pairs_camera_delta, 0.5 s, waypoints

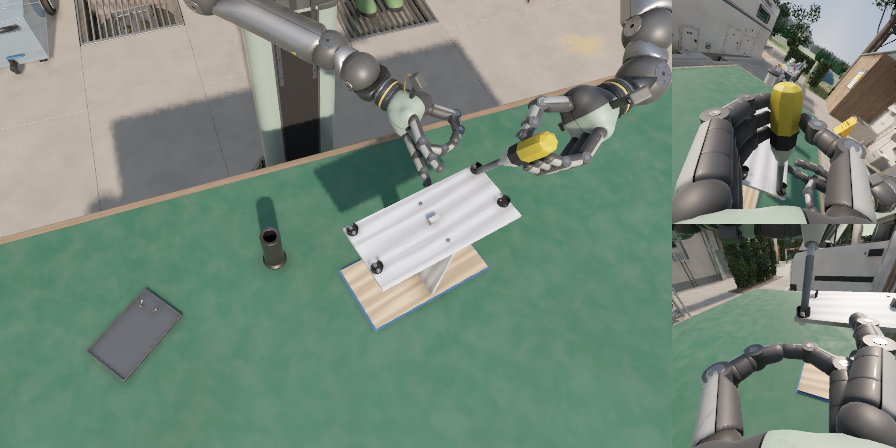R 222 -144 872, 75 63 -18, -65 66 -38, 0, tips 0 -9 128, 23 78 145, 0 4 130, -23 86 142. L 291 -112 688, -83 49 -26, -51 -86 -2, 27, tips 0 24 144, 23 -21 146, 0 -20 146, -23 -20 147. Base. Camera 1634, 2 -49 -87

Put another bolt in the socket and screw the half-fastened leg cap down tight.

R: position x=+0 y=-1 z=+0 thumb thumb_x=+0 thumb_y=+4 thumb_z=-2 index index_x=+0 index_y=+1 index_z=+0 middle middle_x=+0 middle_y=-7 middle_z=-4 ring ring_x=+0 ring_y=+3 ring_z=-2 | L: position x=-26 y=-50 z=+7 rotation rx=-15.7 ry=+7.5 rz=-4.7 grip=-15 thumb thumb_x=+0 thumb_y=-24 thumb_z=-10 index index_x=+0 index_y=+13 index_z=-4 middle middle_x=+0 middle_y=+13 middle_z=-5 ring ring_x=+0 ring_y=+14 ring_z=-5
